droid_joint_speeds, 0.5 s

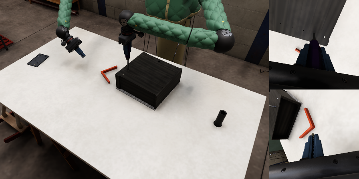R joints 68 66 -90 100 -50 51 -29, 715 -322 887, 0 76 -65, 61 -51 -60, 2. L joints 78 35 -80 114 82 -97 -13, 678 38 1036, 0 -1 -100, 100 -1 0, 27. Torso joints 737. Base. Camera 1524 628 1758, -59 -38 -71, -54 84 0

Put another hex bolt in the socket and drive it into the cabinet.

[-0.20, -0.09, 0.19, 0.22, 0.08, -0.24, -0.92, 1.00, 0.00, 0.00, 0.00, 0.00, 0.00, 0.00, 0.00, 0.84, -0.004, 0.000, 0.000, 0.000]
